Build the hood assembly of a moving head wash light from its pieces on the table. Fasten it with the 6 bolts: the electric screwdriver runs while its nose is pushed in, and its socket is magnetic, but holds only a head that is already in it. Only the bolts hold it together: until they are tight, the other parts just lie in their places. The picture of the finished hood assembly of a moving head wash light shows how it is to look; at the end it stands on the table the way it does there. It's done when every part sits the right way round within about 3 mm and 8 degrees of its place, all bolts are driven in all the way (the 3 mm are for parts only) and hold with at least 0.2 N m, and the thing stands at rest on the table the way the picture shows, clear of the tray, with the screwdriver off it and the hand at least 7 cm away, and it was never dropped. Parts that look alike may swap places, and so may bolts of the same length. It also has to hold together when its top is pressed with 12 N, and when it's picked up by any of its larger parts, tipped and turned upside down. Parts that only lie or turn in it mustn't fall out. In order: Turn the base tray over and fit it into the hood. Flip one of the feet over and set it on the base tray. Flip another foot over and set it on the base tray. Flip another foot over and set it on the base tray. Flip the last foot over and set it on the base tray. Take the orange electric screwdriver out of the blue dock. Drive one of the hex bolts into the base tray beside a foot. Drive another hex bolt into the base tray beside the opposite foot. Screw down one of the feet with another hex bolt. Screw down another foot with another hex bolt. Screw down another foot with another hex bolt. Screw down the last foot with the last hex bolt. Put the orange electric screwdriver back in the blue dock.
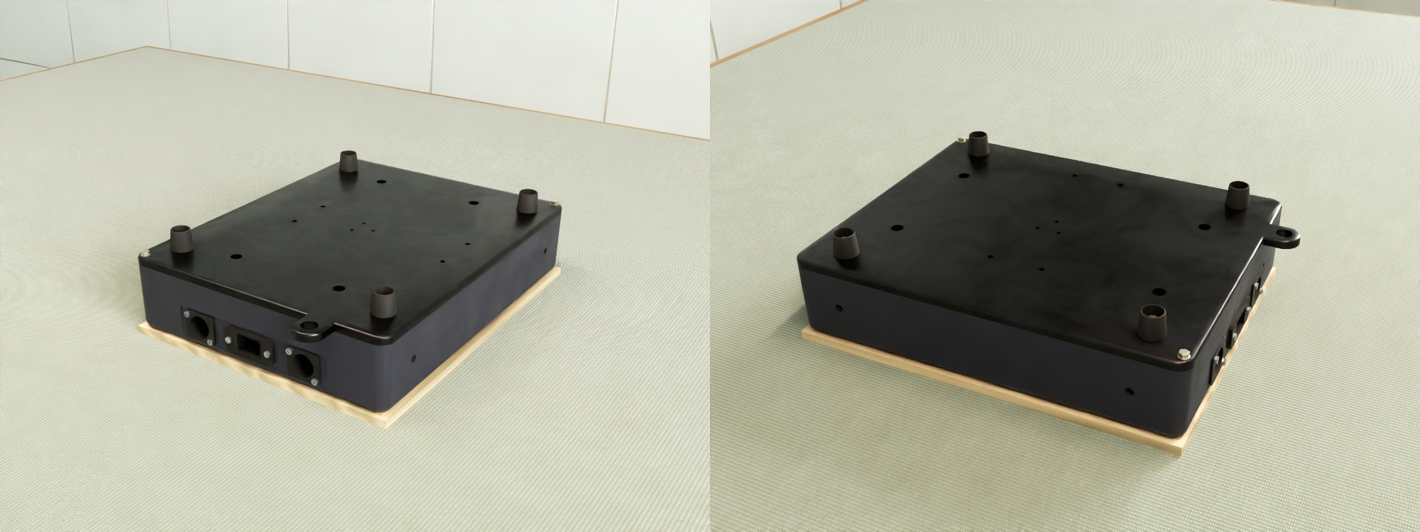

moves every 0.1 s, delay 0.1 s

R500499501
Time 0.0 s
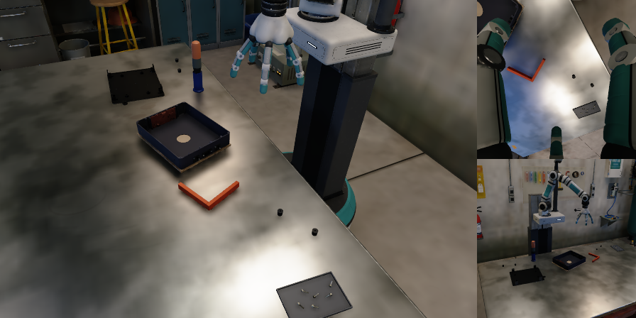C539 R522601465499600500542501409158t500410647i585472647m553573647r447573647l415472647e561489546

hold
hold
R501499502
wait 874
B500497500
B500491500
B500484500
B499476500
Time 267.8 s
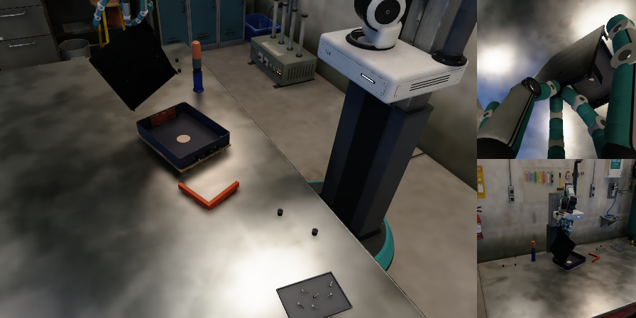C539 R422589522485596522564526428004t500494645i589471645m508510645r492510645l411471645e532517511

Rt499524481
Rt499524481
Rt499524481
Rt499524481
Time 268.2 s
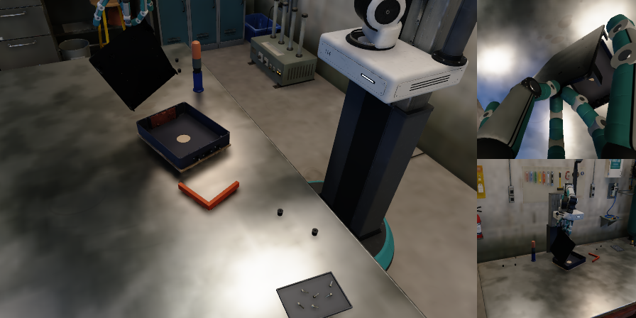C539 R422589522485596522564526428004t500494645i589471645m508510645r492510645l411471645e532517511

Rt499524481
Rt499524481
Rt499524481
Rt499524481
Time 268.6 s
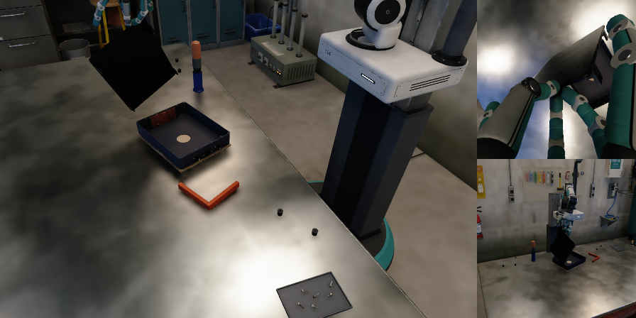C539 R422589522485596522564526428004t500494645i589471645m508510645r492510645l411471645e532517511

Rt499524481
Rt499524481
Rt499524481
Rt499524481
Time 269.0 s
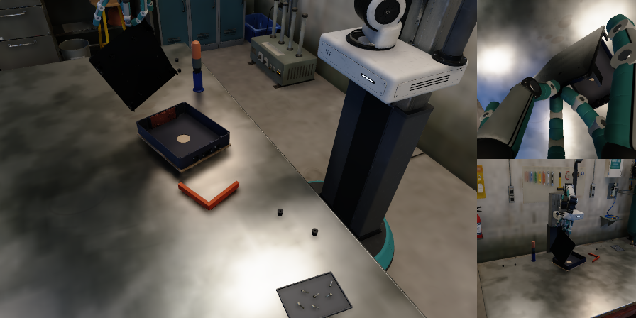C539 R422589522485596522564526428004t500494645i589471645m508510645r492510645l411471645e532517511

Rt499524481
Rt499524481
Rt499524481
Rt499524481
Rt499524481
Rt499524481
Rt499524481
Rt499524481
Rt499524481
Rt499524481
Rt499524481
Rt499524481
Rt499524481
Rt499524481
Rt499524481
Rt499524481
Rt499524481
Rt499524481
Rt499524481
Rt499524481
Rt499524481
Rt499524481
Rt499524481
Rt499524481
Rt499524481
Rt499524481
Rt499524481
Rt499524481
Rt499524481
Rt499524481
Rt499524481
Rt499524481
Rt499524481
Rt499524481m497484490
Rt499524481
Rt499524481
Rt499524481m497484491
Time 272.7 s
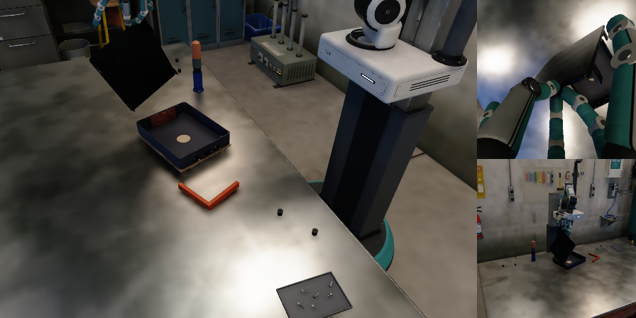C539 R422589522485596522564526428004t500494645i589471645m508510645r492510645l411471645e532517511

Rt499524481
Rt499524481
Rt499524481
Rt499524481
Rt499524481
Rt499524481
Rt499524481
Rt499524481
Rt499524481
Rt499524481
Rt499524481
Rt499524481
Rt499524481
Rt499524481
Rt499524481
Rt499524481
Rt499524481
Rt499524481
Rt499524481
Rt499524481
Rt499524481
Rt499524481
Rt499524481
Rt498524481
Rt498524481
Rt498524481
Rt498524481
Rt498524481
Rt498524481
Rt498524481
Rt498524481
Rt498524481
Rt498524481
Rt498524481
Rt498524481
Rt498524481
Rt498524481
Rt498524481
Rt498524481
Rt498524481
Rt498524481
Rt498524481
Rt498524481
Rt498524481
Rt498524481r503485492
Rt498524481
Rt498524481
Rt498524481
Rt498524481
Rt498524481
Rt498524481
Rt498524481
Rt498524481
Rt498524481
Rt498524481
Rt498524481
Rt498524481
Rt498524481
Rt498524481
Rt498524481
Rt498524481
Rt498524481
Rt498524481
Rt498524481
Rt498524481
Rt498524481
Rt498524481
Rt498524481
Rt498524481
Rt498524481
Rt498524481
Rt498524481
Rt498524481
Rt498524481
Rt498524481
Rt498524481
Rt498524481
Rt498524481
Rt498524481
Rt498524481m498485491
Rt498524481
Rt498524481
Rt498524481
Rt498524481
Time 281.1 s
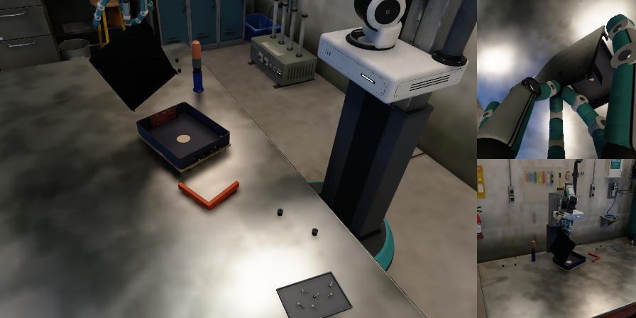C539 R422589522485596522564526428004t500494645i589471645m508510645r492510645l411471645e532517511

Rt498524481
Rt498524481
Rt498524481
Rt498524481
Rt498524481
Rt498524481
Rt498524481
Rt498524481
Rt498524481
Rt498524481
Rt498524481
Rt498524481r503485491
Rt498524481
Rt498524482m498485492
Rt498524482
Rt498524482
Rt498524481
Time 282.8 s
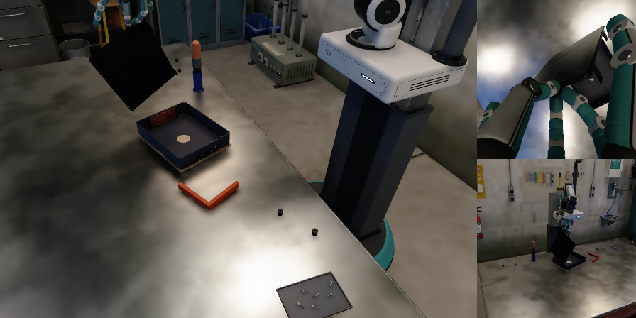C539 R422589522485596522564526428004t500494645i589471645m508510645r492510645l411471645e532517511

Rt498524481
Rt498524481
Rt498524481
Rt498524481
Rt498524481
Rt498524481
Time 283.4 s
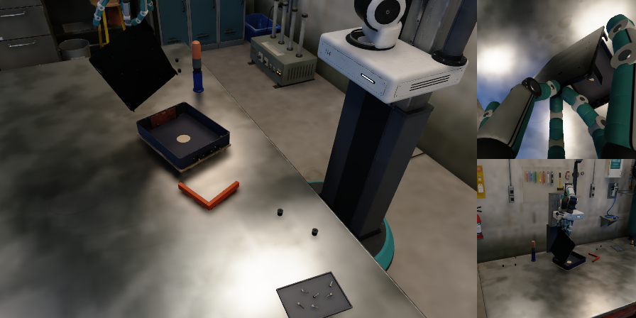C539 R422589522485596522564526428004t500494645i589471645m508510645r492510645l411471645e532517511

Rt498524481
Rt498524481
Rt498524481
Rt498524481
Rt498524481
Rt498524481
Rt498524481
Rt498524481
Rt498524481
Rt498524481
Rt498524481
Rt498524481
Rt498524481
Rt498524481
Rt498524481
Rt498524481
Rt498524481
Rt498524481
Rt498524481
Rt498524481
Rt498524481
Rt498524481
Rt498524481
Rt498524481
Rt498524481
Rt498524481
Rt498524481
Rt498524481
Rt498524481
Rt498524481
Rt498524481
Rt498524481
Rt498524481
Rt498524481
Rt498524481
Rt498524481
Rt498524481
Rt498524481
Rt498524481
Rt498524481
Rt498524481
Rt498524481
Rt498524481
Rt498524481
Rt498524481
Rt498524481
Rt498524481
Rt498524481
Rt498524481
Rt498524481
Rt498524481
Rt498524481
Rt498524481
Rt498524481r503485492
Rt498524481
Rt498524481
Rt498524480
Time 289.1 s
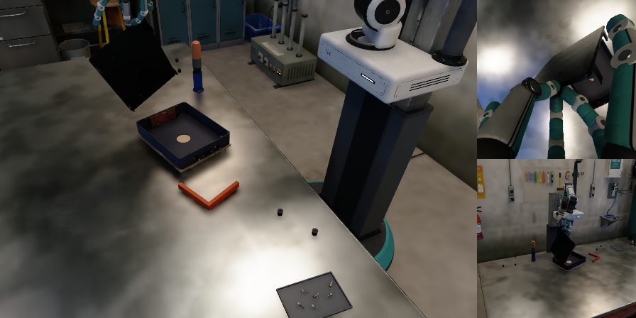C539 R422589522485596522564526428004t500494645i589471645m508510645r492510645l411471645e532517511

Rt498524480
Rt498524480
R502497499t498523481
R503497498t498523482
R503497496t498524481
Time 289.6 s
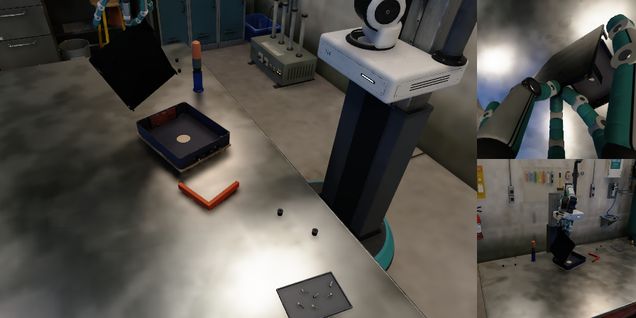C539 R422589522485596522564526428004t500494645i589471645m508510645r492510645l411471645e532517511

R504498495t498524481
R504498493t498523481
R505498491t498523481
R506498489501499500500t498524481
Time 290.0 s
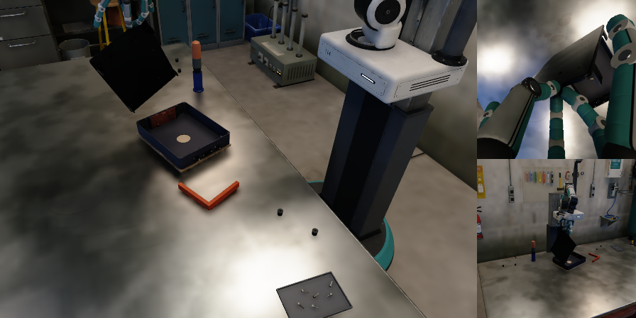C539 R423590520485596522564526428004t500494645i589471645m508510645r492510645l411471645e533516509

R507499488t498524481r503484491
R507500488t498524481
R507500489t498523482
R507499490t498523482
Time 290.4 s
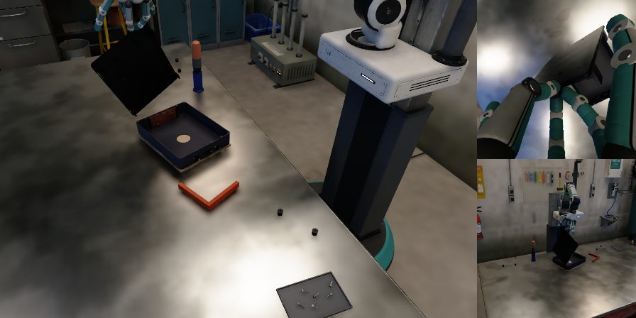C539 R425591515485596523565527429004t500494645i589471645m508510645r492510645l411471645e535514507

R506498491t498523481
R505498493t498524481
R504498495t498524481
R504498496500499501500t498523482
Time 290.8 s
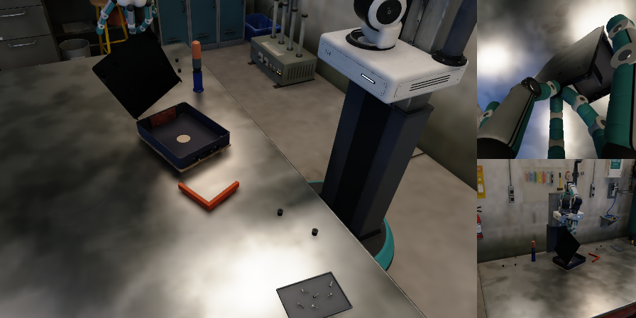C539 R427591511485596523565527429004t500494645i589471645m508510645r492510645l411471645e536513506

Rt498523482
R502498499500500500500t498524481
Rt498524481
Rt498523482
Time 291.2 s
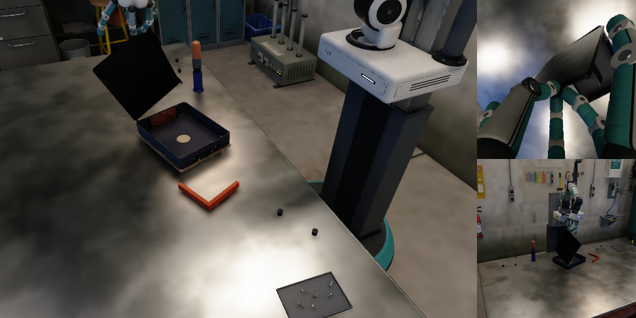C539 R427592510485596522565526429004t500494645i589471645m508510645r492510645l411471645e537513506

Rt498523482
Rt498523481
Rt498524481
Rt498524481
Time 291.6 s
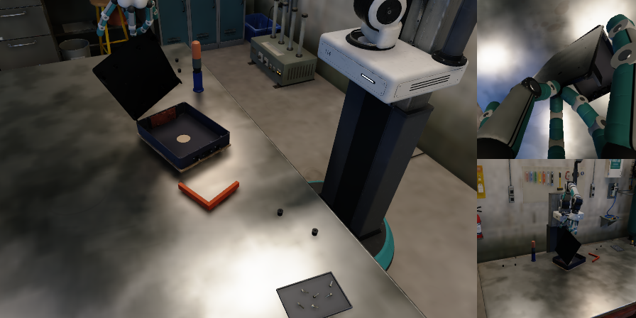C539 R427592510485596522565526429004t500494645i589471645m508510645r492510645l411471645e537513506

Rt498523482
Rt498523482
Rt498523481
Rt498524481
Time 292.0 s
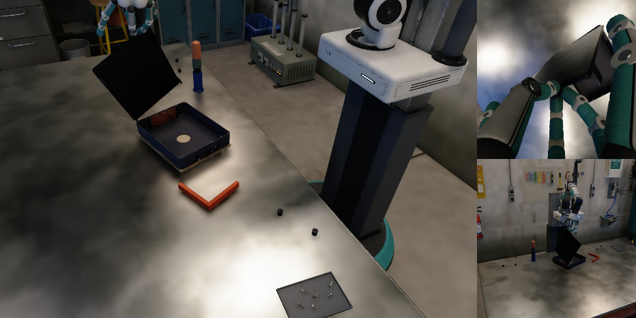C539 R427592510485596522565526429004t500494645i589471645m508510645r492510645l411471645e537513506

Rt498523482
Rt498523482
Rt498523482
Rt498523481
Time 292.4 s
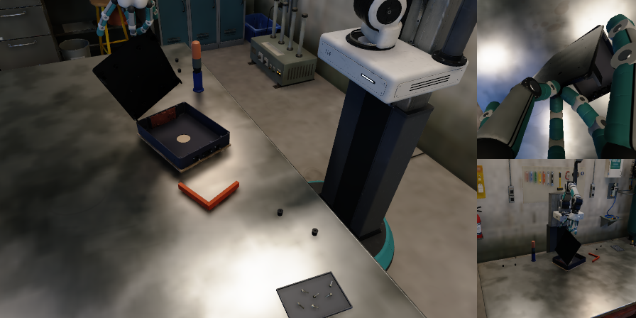C539 R427592510485596522565526429004t500494645i589471645m508510645r492510645l411471645e537513506

Rt498523482
Rt498523482
Rt498523482
Rt498523482
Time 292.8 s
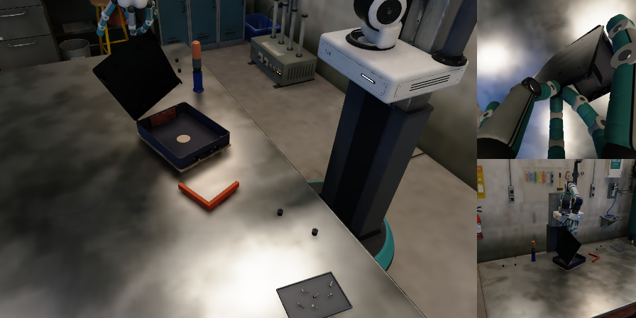C539 R427592510485596522565526429004t500494645i589471645m508510645r492510645l411471645e537513506

Rt498523482
Rt498523482
Rt498523482
Rt498523482
Rt498523482
Rt498523482
Rt498523482
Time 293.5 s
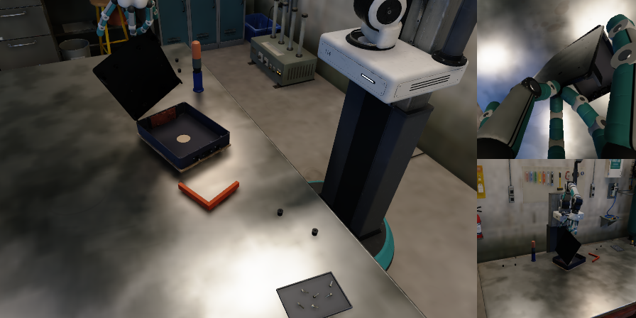C539 R427592510485596522565526429004t500494645i589471645m508510645r492510645l411471645e537513506

Rt498523482
Rt498523482
Rt498523482
Rt498523482
Rt498523482
Rt498523482
Rt498523482
Rt498523482
Rt498523482
Rt498523482
Rt498523482
Rt498523482
Rt498523482
Rt498523482m497485492
Rt498523482
Rt498523482
Rt498523482
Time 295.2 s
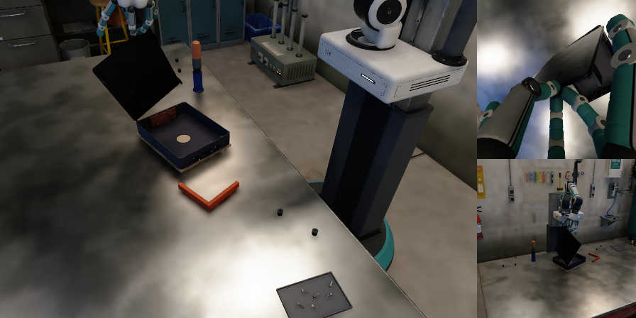C539 R427592510485596522565526429004t500494645i589471645m508510645r492510645l411471645e537513506

Rt498523482
Rt498523482
Rt498523482
Rt498523482
Rt498523482
Rt498523482
Rt498523482
Rt498523482
Rt498523482r504484490
Rt498523482
Rt498523482
Rt498523482
Rt498523482
Rt498523482
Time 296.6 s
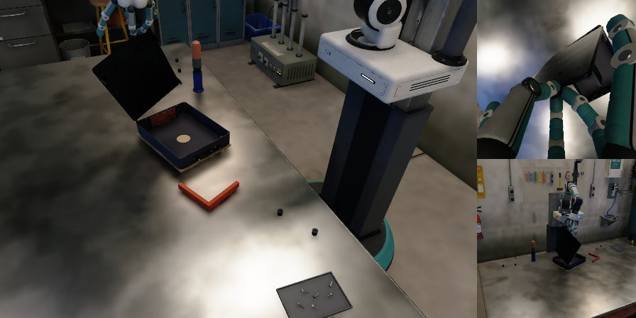C539 R427592510485596522565526429004t500494645i589471645m508510645r492510645l411471645e536513506

Rt498523482
Rt498523482
Rt498523482
Rt498523482
Rt498523482
Rt498523482
Rt498523482
Rt498523482
Rt498523482
Rt498523482
Rt498523482
Rt498523482
Rt498523482
Rt498523482
Rt498523482
Rt498523482
Rt498523482
Rt498523482
Rt498523482
Rt498523482
Rt498523482
Rt498523482
Rt498523482
Rt498523482
Rt498523482
Rt498523482
Rt498523482
Rt498523482
Rt498523482
Rt498523482
Rt498523482
Rt498523482
Rt498523482
Rt498523482
Rt498523482
Rt498523482
Rt498523482
Rt498523482
Rt498523482
Rt498523482
Rt498522482
Rt498522482
Rt498523482
Rt498523482
Rt498523482
Rt498523482
Rt498523482
Rt498523482
Rt498523482
Rt498523482
Rt498523482
Rt498523482
Rt498523482
Rt498523482
Rt498523482
Rt498523482
Rt498523482m497485491
Rt498523483
Rt498523483
Rt498523482
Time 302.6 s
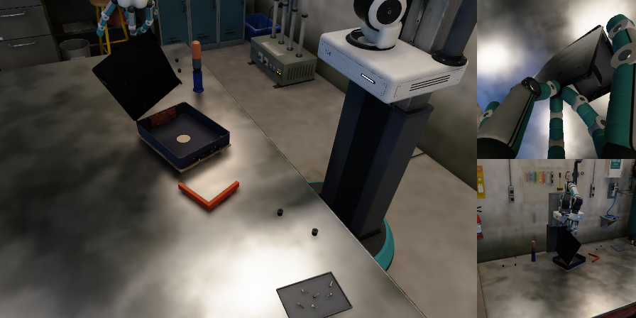C539 R427592510485596522565526429004t500494645i589471645m508510645r492510645l411471645e536513506

Rt498523482
Rt498523482
Rt498523482
Rt498523482
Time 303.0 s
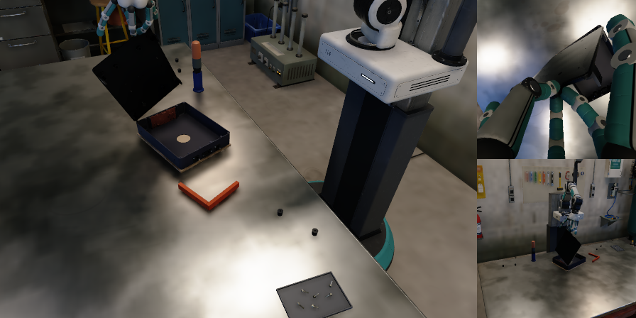C539 R427592510485596522565526429004t500494645i589471645m508510645r492510645l411471645e536513506

Rt498523482m498485491
Rt498523482
Rt498523482
Rt498523482
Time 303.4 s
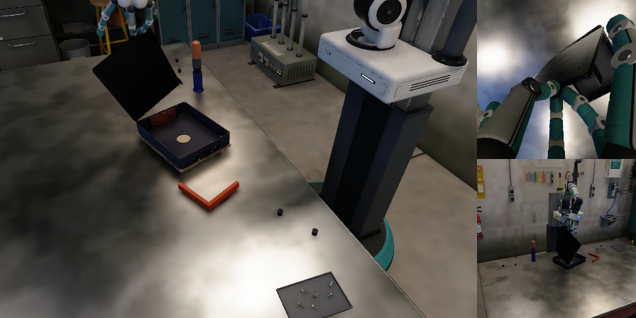C539 R427592510485596522565526429004t500494645i589471645m508510645r493510645l411471645e537513506

Rt498523483r503484491
Rt498523483
Rt498523482
Rt498523482
Rt498523482
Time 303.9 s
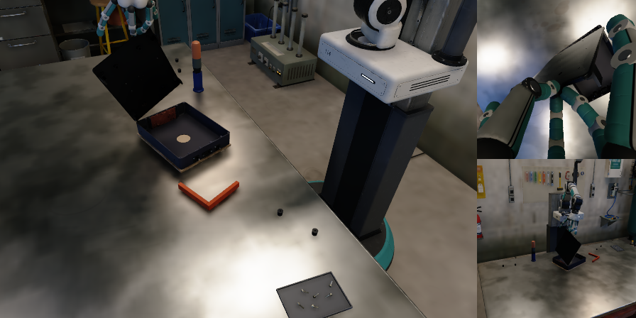C539 R427592510485596522565526429004t500494645i589471645m508510645r493510645l411471645e537513506

Rt498523482
Rt498523482
Rt498523482
Rt498523482
Rt498523482
Rt498523482
Rt498523482m498485492
Rt498523482
Rt498523482
Rt498523482
Rt498523482
Rt498523482
Rt498523482
Rt498523482
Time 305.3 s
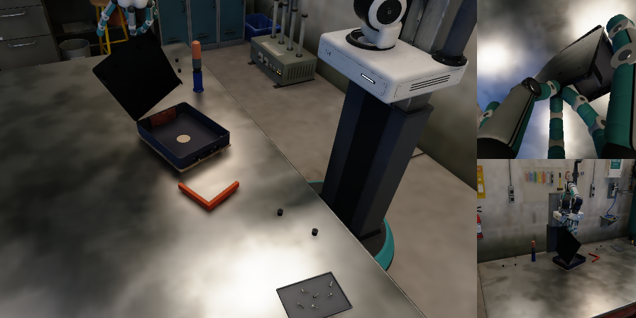C539 R427592510485596522565526429004t500494645i589471645m508510645r493510645l411471645e537513506

Rt498523482
Rt498523482
Rt498523482
Rt498523482
Rt498523482
Rt498523482
Rt498523482
Rt498523482
Rt498523482
Rt498523482
Rt498523482
Rt498523482
Rt498523482
Rt498523482
Rt498523482
Rt498523482
Rt498523482
Rt498523482
Rt498523482
Rt498523482
Rt498523482
Rt498523482
Rt498523482
Rt498523482
Rt498523482
Rt498523482
Rt498523482
Rt498523482
Rt498523482
Rt498523482
Rt498523482
Rt498523482
Rt498523482
Rt498523482
Rt498523482
Rt498523482
Rt498523482
Rt498523482
Rt498523482
Rt498523482
Rt498523482
Rt498523482
Rt498523482
Rt498523482
Rt498523482
Rt498523482m499485492
Rt498523482
Rt498523482
Rt498523482
Rt498523482
Rt498523482
Rt498523482
Rt498523482
Rt498523482
Rt498523482
Rt498523482
Rt498523482
Rt498523482
Rt498523482
Rt498523481
Rt498523481
Rt498523482
Rt498523482
Rt498523482
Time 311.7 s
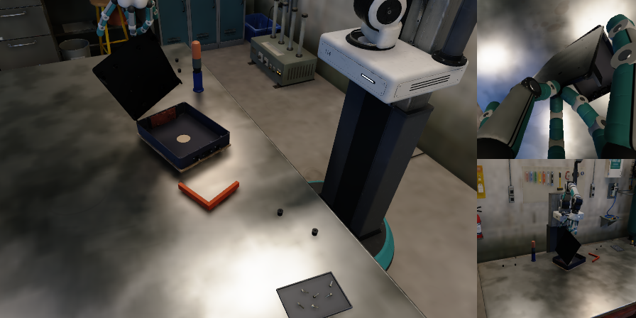C539 R427592510485596522565526429004t500494645i589471645m508510645r493510645l411471645e537513506

Rt498523482
Rt498523482
Rt498523483
Rt498523482
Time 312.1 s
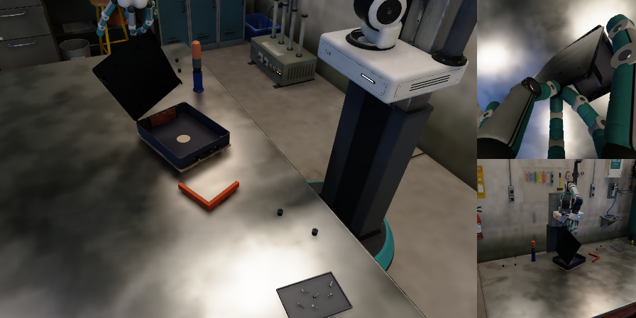C539 R427592510485596522565526429004t500494645i589471645m508510645r493510645l411471645e537513506

Rt498523482
Rt498523482
Rt498523482
Rt498523482
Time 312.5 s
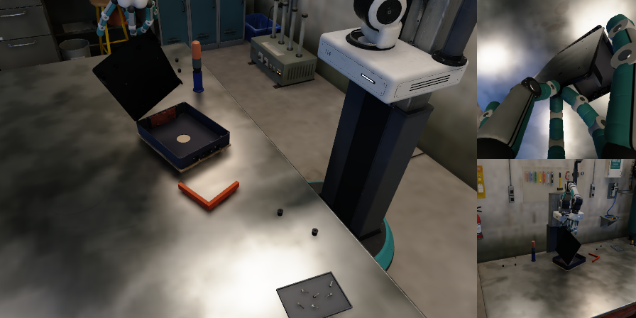C539 R427592510485596522565526429004t500494645i589471645m508510645r493510645l411471645e537513506

Rt498523482
Rt498523482
Rt498523482
Rt498523482
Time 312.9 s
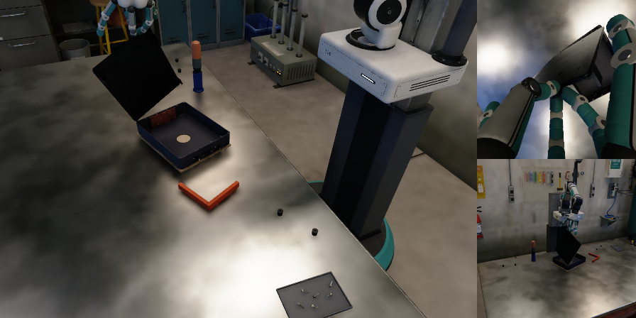C539 R427592510485596522565526429004t500494645i589471645m508510645r493510645l411471645e537513506

Rt498523482
Rt498523482
Rt498523482
Rt498523482
